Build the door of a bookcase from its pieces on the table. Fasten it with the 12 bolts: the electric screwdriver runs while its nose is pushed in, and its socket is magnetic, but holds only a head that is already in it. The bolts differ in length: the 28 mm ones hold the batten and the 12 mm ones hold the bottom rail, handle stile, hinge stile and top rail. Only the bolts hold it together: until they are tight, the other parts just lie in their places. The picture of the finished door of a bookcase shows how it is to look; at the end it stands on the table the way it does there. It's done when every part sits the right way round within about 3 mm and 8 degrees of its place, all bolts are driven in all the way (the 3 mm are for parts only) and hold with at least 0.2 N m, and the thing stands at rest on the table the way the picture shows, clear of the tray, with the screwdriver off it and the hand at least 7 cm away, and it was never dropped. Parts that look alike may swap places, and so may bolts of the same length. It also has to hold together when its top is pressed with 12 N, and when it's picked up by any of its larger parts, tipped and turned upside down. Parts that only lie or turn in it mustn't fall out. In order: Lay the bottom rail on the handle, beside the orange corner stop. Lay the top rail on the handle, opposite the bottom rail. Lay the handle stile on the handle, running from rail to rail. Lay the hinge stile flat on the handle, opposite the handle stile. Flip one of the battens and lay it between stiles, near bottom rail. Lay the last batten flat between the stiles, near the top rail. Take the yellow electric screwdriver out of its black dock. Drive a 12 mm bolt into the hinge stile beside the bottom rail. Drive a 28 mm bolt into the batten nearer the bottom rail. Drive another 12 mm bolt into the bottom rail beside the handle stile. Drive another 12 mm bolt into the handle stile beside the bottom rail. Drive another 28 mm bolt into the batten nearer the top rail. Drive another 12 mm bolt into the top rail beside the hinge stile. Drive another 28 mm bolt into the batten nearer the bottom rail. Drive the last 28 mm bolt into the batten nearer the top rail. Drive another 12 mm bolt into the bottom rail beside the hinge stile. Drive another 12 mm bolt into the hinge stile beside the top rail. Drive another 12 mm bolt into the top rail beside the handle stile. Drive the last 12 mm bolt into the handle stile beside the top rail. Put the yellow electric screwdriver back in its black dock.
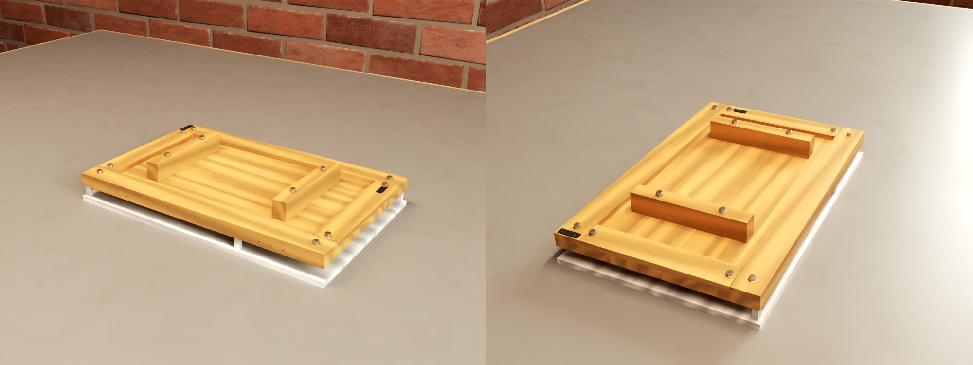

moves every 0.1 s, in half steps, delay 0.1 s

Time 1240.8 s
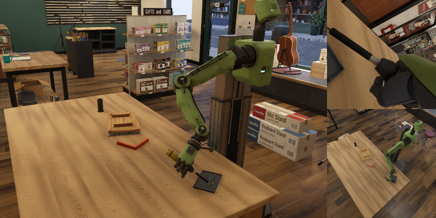C521 R521677520450586496473480406000t535564602i520538567m506537567r491534561e530596601

Rm500508493
hold
Rr499507493
hold
Ri502509490
hold
Rm499508493
hold
Ri501509490
R504498500
R515490494503494501500
R530478483505488507500
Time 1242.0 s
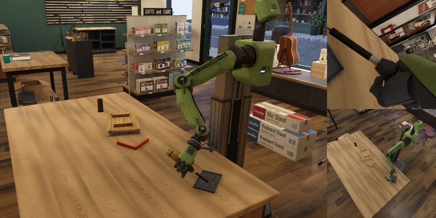C521 R522677520450586496473480406000t535564602i520538567m505537567r490534561e530596601

R545464473506482510500
R555458466508478514500
R559454465509472516500m500508493
R562454466509468516500i500509490
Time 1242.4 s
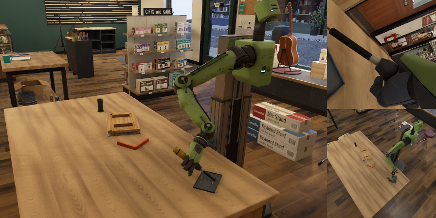C521 R529671515444582492486482403000t535564602i520538567m505537567r490534561e530596599

R557454466507468517500
R552460468506468515500
R548464469505466513500r500508493
R546466470503464514500
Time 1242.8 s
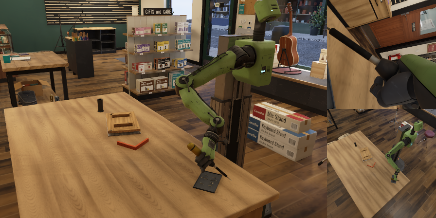C521 R541661507437576483511487401000t535564602i520538567m505537567r490534561e532596596

R546468470503464512500
R544470471501466513500
R542474472500466511500i501509490
R542476472500464511500
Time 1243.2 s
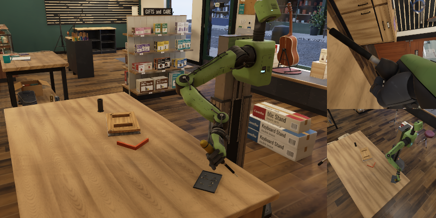C521 R550654500436570468536491407000t535564602i520538567m505537567r491534561e532594594

R542474472497464510500
R541476474496464510500
R540478475496464510500
R538478478495464509500
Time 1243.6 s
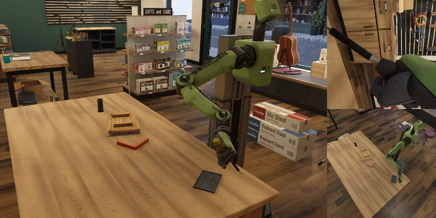C521 R558650494440564451559494420000t535564602i520538567m505537567r491534561e532594593

R538478478493466509500
R537478480491466510500
R537478480490464508500
R536478483490464506500
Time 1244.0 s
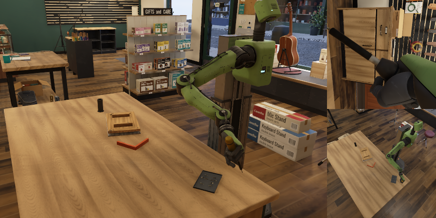C521 R566645488450556434578496437000t535564602i520538567m505537567r491534561e533594592

R535478486490464506500
R534480488488466507500i502509490
R533480491488466507500
R533480495487466505500
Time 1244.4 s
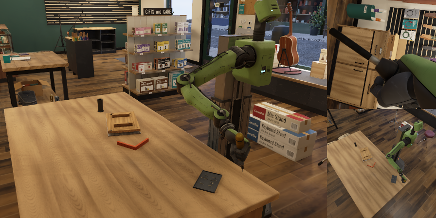C521 R574641484466548419591497459000t535564602i520538567m505537567r491534561e533593591

R531478496484466504500
R528478499484466504500
R527480502484466504500
R526482505483468505500i501509490m501508493
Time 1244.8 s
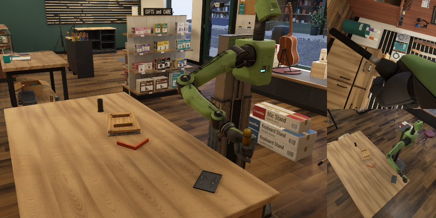C521 R581636483485538409599498483000t535564602i521538567m505537567r491534561e533593591

R524480505482468503500
R521478509481468501500m500508493
R517478515480468499500i500509490r499508494
R516478517478470500500
